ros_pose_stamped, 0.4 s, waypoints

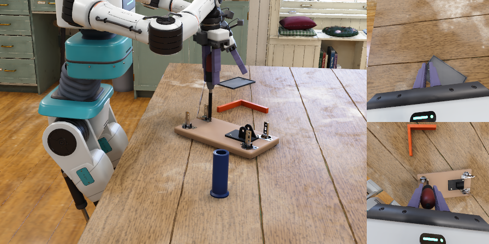R 429 -105 168, 5 3 -100, 64 -77 1, 33. L 547 463 46, 50 2 -87, 6 -100 1, 11. Base. Camera 485 -1640 619, -9 93 -36, 100 10 1
right_pose: {position: {x: 0.4294, y: -0.1046, z: 0.1684}, orientation: {x: -0.939, y: -0.342, z: -0.028, w: 0.006}}
right_gripper: {position: 0.0327}
left_pose: {position: {x: 0.5474, y: 0.4629, z: 0.0464}, orientation: {x: -0.965, y: -0.029, z: -0.259, w: 0.005}}
left_gripper: {position: 0.0106}
base: {forward: 0.0000, left: 0.0000, turn_left: 0.000}

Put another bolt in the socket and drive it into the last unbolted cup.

right_pose: {position: {x: 0.4257, y: -0.1065, z: 0.1684}, orientation: {x: -0.940, y: -0.338, z: -0.031, w: 0.008}}
right_gripper: {position: 0.0000}
left_pose: {position: {x: 0.5476, y: 0.4629, z: 0.0465}, orientation: {x: -0.966, y: -0.029, z: -0.259, w: 0.004}}
base: {forward: -0.0005, left: 0.0000, turn_left: 0.000}
